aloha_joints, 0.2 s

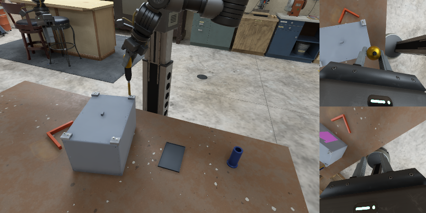R joints 109 59 -109 119 -69 8 -17, 469 -333 358, 11 21 -97, -19 -96 -23, 39. L joints 88 48 -82 115 -70 12 72, 478 192 370, 0 -48 -88, -100 -2 1, 34. Torso joints 872. Base. Camera 1058 660 678, -72 -38 -58, -50 87 5
[1.540, 0.842, -1.426, 2.014, -1.228, 0.218, 1.251, 0.31, 1.900, 1.023, -1.902, 2.083, -1.210, 0.136, -0.295, 0.36, 0.872, 0.000, 0.000, 0.000]

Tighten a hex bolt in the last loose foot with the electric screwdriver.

[1.534, 0.848, -1.418, 2.044, -1.224, 0.176, 1.317, 0.00, 1.902, 1.023, -1.901, 2.084, -1.211, 0.136, -0.293, 0.36, 0.872, 0.000, 0.000, 0.000]
